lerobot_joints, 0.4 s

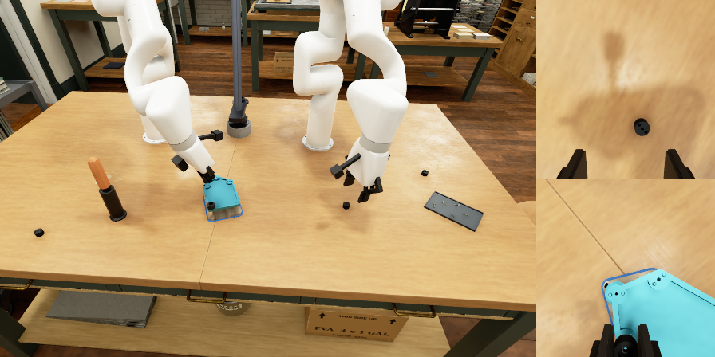R joints 46 12 -14 127 28 52 -128, 399 -42 854, -27 22 -94, 64 77 0, 20. L joints -22 -2 9 141 7 43 -82, 448 406 866, -1 -9 -100, -90 -44 5, 63. Camera 1093 190 1427, -76 -5 -64, -7 100 1
{"right_j1.pos": 46.4, "right_j2.pos": 11.8, "right_j3.pos": -14.2, "right_j4.pos": 126.5, "right_j5.pos": 28.1, "right_j6.pos": 52.3, "right_j7.pos": -127.7, "right_grip.pos": 22, "left_j1.pos": -21.5, "left_j2.pos": -1.6, "left_j3.pos": 8.6, "left_j4.pos": 140.5, "left_j5.pos": 7.2, "left_j6.pos": 43.2, "left_j7.pos": -81.9, "left_grip.pos": 71}

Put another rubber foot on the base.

{"right_j1.pos": 46.2, "right_j2.pos": 12.4, "right_j3.pos": -14.1, "right_j4.pos": 126.7, "right_j5.pos": 28.5, "right_j6.pos": 51.7, "right_j7.pos": -128.3, "right_grip.pos": 0, "left_j1.pos": -22.2, "left_j2.pos": 2.5, "left_j3.pos": 7.6, "left_j4.pos": 148.5, "left_j5.pos": -24.0, "left_j6.pos": 27.3, "left_j7.pos": -83.9, "left_grip.pos": 71}
